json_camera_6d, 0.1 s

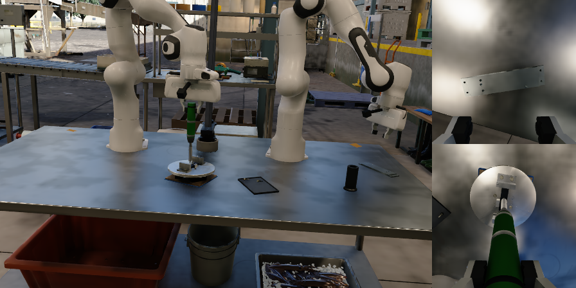R -86 -124 1507, -5 97 25, -94 -13 30, 30. L 667 -43 1729, -24 95 20, -28 -27 92, 58. Camera 1309, 4 -96 -27
{"right": {"position": [-0.086, -0.124, 1.507], "rotation": [-0.325, 0.222, -0.919, -0.944, -0.130, 0.303], "gripper": 0.030}, "left": {"position": [0.667, -0.043, 1.729], "rotation": [-0.931, -0.166, -0.325, -0.275, -0.266, 0.924], "gripper": 0.058}}

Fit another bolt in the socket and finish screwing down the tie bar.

{"right": {"position": [-0.086, -0.122, 1.507], "rotation": [-0.326, 0.222, -0.919, -0.944, -0.131, 0.303], "gripper": 0.000}, "left": {"position": [0.668, -0.043, 1.729], "rotation": [-0.931, -0.165, -0.325, -0.276, -0.265, 0.924], "gripper": 0.058}}
